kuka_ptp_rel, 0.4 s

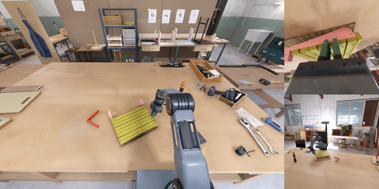R joints -3 53 76 17 65 -126, 568 78 833, -24 26 -94, -86 -50 8, 11. Torso joints 470. Base. Camera 25 167 1507, 76 1 -65, 1 -100 0

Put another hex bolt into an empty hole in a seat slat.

PTP_REL {A1 0.49, A2 -1.88, A3 0.72, A4 -1.77, A5 2.35, A6 3.89}
GRIP(17.1)
